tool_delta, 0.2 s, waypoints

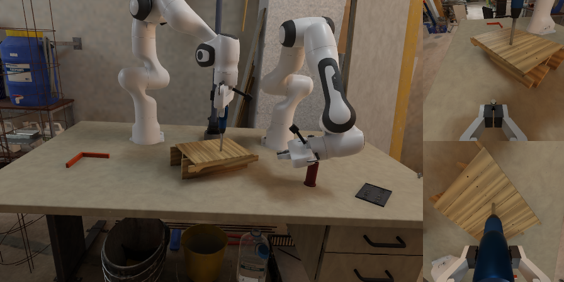R 59 251 1053, 0 100 0, -25 0 -97, 37. L 278 384 953, -94 31 17, 18 0 98, 2. Camera 515, 2 33 94, 100 -5 0

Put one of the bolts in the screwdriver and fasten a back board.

R500500504500501501490 L500500500500500500498
